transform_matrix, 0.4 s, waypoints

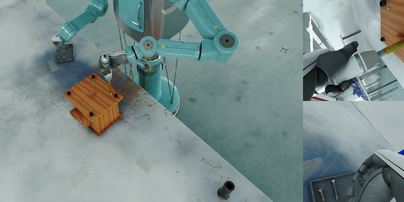R 436 -264 38, 1 -4 -100, 15 -99 4, 3, tips 17 34 106, 18 60 107, 6 44 74. L 513 279 319, 90 22 -37, -26 96 -6, 0, tips 66 -96 79, 21 -30 75, 5 -30 61. Base. Camera 798 879 1042, -40 -43 -80, -74 67 1
right matrix: 0.989 0.148 0.009 0.436 0.149 -0.988 -0.043 -0.264 0.002 0.043 -0.999 0.038; gripper: 0.003; thumb: 0.017 0.034 0.106; index: 0.018 0.060 0.107; middle: 0.006 0.044 0.074
left matrix: -0.341 -0.260 0.904 0.513 -0.147 0.964 0.222 0.279 -0.929 -0.057 -0.367 0.319; gripper: 0.000; thumb: 0.066 -0.096 0.079; index: 0.021 -0.030 0.075; middle: 0.005 -0.030 0.061
base: 0.000 0.000 0.000

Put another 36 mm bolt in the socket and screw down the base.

right matrix: 0.989 0.148 0.009 0.436 0.148 -0.988 -0.042 -0.264 0.003 0.043 -0.999 0.038; gripper: 0.004; thumb: 0.017 0.033 0.106
left matrix: -0.344 -0.261 0.902 0.513 -0.147 0.964 0.222 0.280 -0.927 -0.057 -0.370 0.311; thumb: 0.065 -0.096 0.079; index: 0.021 -0.030 0.066; middle: 0.005 -0.035 0.057
